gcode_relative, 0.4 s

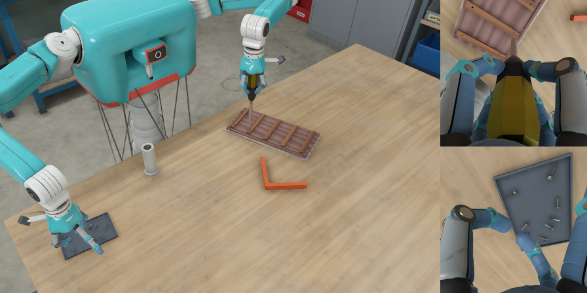R 481 -506 59, 0 3 -100, -30 95 3, 12, tips 0 -13 111, 93 0 111, 0 13 111, -96 0 109. L 439 177 201, 1 0 -100, 100 8 1, 26, tips 0 21 120, 21 0 121, 0 -18 120, -19 0 121. Base. Camera 1157 -585 903, -55 48 -68, 66 75 0

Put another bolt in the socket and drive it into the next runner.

T1 G91 G1 X2.2 Y-11.6 Z-25.7 A-1.1 B0.5 C-5.9 S12.4
T2 G91 G1 X-0.3 Y-0.1 Z-6.0 A0.0 B0.0 C0.0 S11.6
T2 M100 (index) 0.5 0.0 0.0
